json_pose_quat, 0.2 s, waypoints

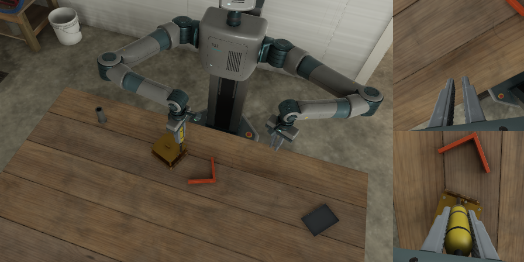R 540 -84 217, -1 2 -100, 98 -18 -1, 31. L 446 331 218, 0 0 -100, -36 -93 0, 14. Base. Camera 1308 218 1468, -54 -16 -82, -32 95 2
{"right": {"position": [0.540, -0.084, 0.217], "rotation": [0.010, -0.767, -0.642, -0.004], "gripper": 0.031}, "left": {"position": [0.446, 0.331, 0.218], "rotation": [0.001, 0.983, -0.185, 0.001], "gripper": 0.014}, "base": [0.000, 0.000, 0.000]}

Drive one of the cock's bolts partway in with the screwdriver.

{"right": {"position": [0.542, -0.087, 0.222], "rotation": [-0.001, -0.767, -0.641, 0.003], "gripper": 0.000}, "left": {"position": [0.446, 0.330, 0.218]}}
